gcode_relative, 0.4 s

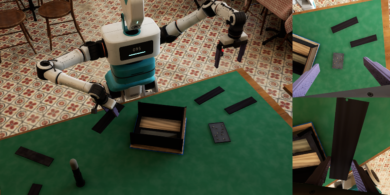R 348 -229 933, -22 27 -94, -78 -63 1, 60. L 461 407 1191, 0 0 -100, 0 100 0, 128. Base. Camera 1456 -409 2160, -66 23 -71, 35 94 -2

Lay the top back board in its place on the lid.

T1 G91 G1 X30.2 Y86.9 Z-0.2 A0.1 B0.3 C5.9 S49.8
